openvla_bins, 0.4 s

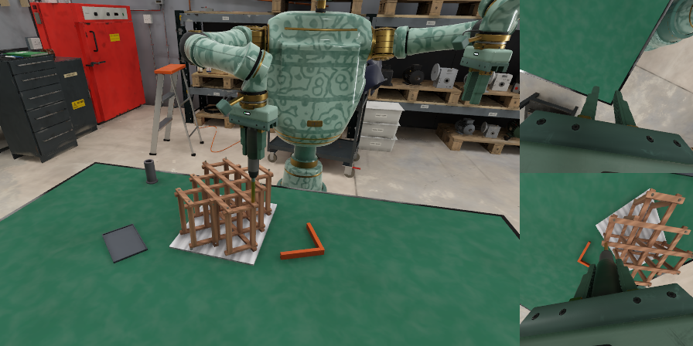R -16 -53 754, 0 88 48, -83 -27 48, 34. L 553 -197 783, -2 89 47, 3 -46 89, 26. Base. Camera 628, 2 -88 -47

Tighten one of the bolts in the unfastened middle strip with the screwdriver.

128 125 125 128 127 127 57 128 128 128 128 128 128 61 128 128 128
